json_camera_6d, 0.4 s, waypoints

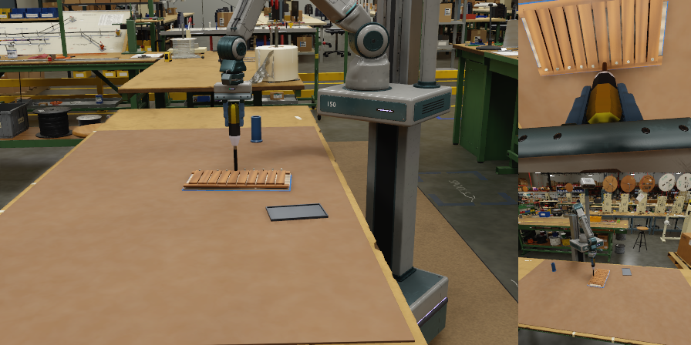R -76 -154 1834, 2 96 28, -100 0 8, 33. Base. Camera 547, -2 -96 -28
{"arm": {"position": [-0.076, -0.154, 1.834], "rotation": [-0.082, 0.283, -0.956, -0.996, -0.004, 0.085], "gripper": 0.033}, "base": [0.000, 0.000, 0.000]}

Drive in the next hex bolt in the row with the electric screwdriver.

{"arm": {"position": [-0.062, -0.169, 1.830], "rotation": [-0.085, 0.284, -0.955, -0.996, -0.005, 0.087], "gripper": 0.023}, "base": [0.000, 0.000, -0.001]}
